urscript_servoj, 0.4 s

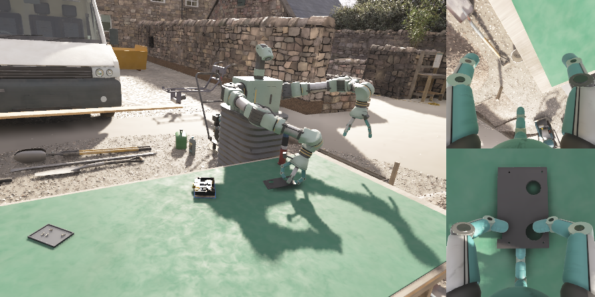R joints 84 11 -101 51 -139 119 51, 602 -191 18, -14 -37 -92, -65 73 -19, 45, tips 0 -31 133, 26 15 133, -27 15 133. L joints 111 48 -107 86 -111 109 -89, 540 330 199, -1 0 -100, 0 -100 0, 142, tips 0 82 147, 71 -41 147, -71 -41 147. Torso joints 282. Base. Camera 1528 -1145 650, -80 49 -35, 50 86 7
servoj([1.4626, 0.1911, -1.7622, 0.8846, -2.4231, 2.0803, 0.8831]) # right
rq_move(174) # right
set_thumb([0.000, -0.031, 0.133]) # right
set_index([0.026, 0.015, 0.133]) # right
set_middle([-0.027, 0.015, 0.133]) # right
servoj([1.9321, 0.8347, -1.8656, 1.4970, -1.9447, 1.9030, -1.5559]) # left
rq_move(0) # left
set_thumb([0.000, 0.082, 0.147]) # left
set_index([0.071, -0.041, 0.147]) # left
set_middle([-0.071, -0.041, 0.147]) # left
set_torso([0.282])
set_base([0.000, 0.000, 0.0000])

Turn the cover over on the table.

servoj([1.4986, 0.2239, -1.7985, 0.9436, -2.4321, 2.1296, 0.8739]) # right
rq_move(213) # right
set_thumb([0.000, -0.018, 0.133]) # right
set_index([0.015, 0.008, 0.133]) # right
set_middle([-0.015, 0.009, 0.133]) # right
servoj([1.9334, 0.8344, -1.8667, 1.4971, -1.9458, 1.9037, -1.5561]) # left
